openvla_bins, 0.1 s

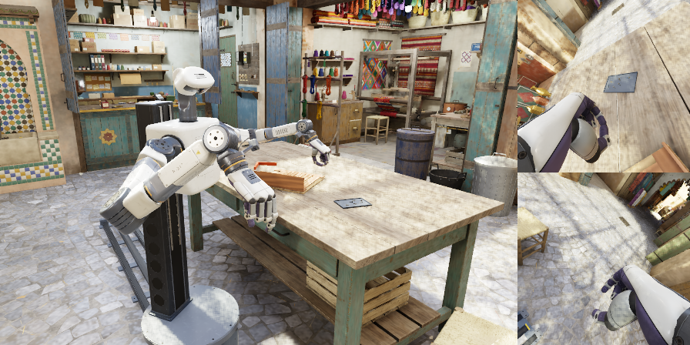R 2 124 846, 1 96 28, 78 17 -61, 21, tips 15 22 125, 15 72 125, 7 43 75, -10 40 66, -21 39 59. L 311 -28 1782, 1 96 28, -83 -15 53, 0, tips 17 -40 106, 19 -52 108, 6 -43 70, -10 -40 62, -21 -39 57. Base. Camera 609, -1 -96 -28

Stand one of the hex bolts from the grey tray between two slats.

128 128 128 128 128 128 55 128 128 128 128 128 128 128 128 128 128 128 128 128 128 128 127 128 135 128 128 128 0 128 128 128 128 128 128 128 128 128 128 128 128 128 128 128 128 128 128
